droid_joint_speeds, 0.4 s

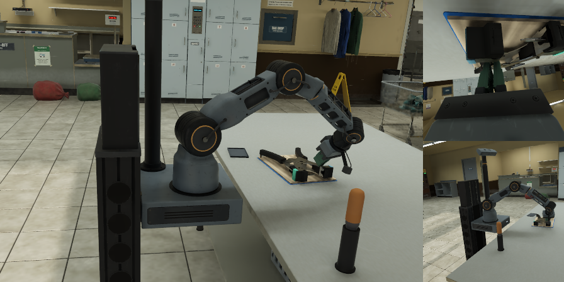R joints -9 53 76 42 69 54, 558 200 69, -26 59 -77, -92 -40 0, 5. Torso joints 430. Base. Camera -150 -1150 567, 20 93 -29, 98 -20 5

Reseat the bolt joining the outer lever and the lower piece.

[0.00, 0.01, 0.00, 0.00, 0.00, -0.01, 1.00, 0.000, 0.000, 0.000, 0.000]
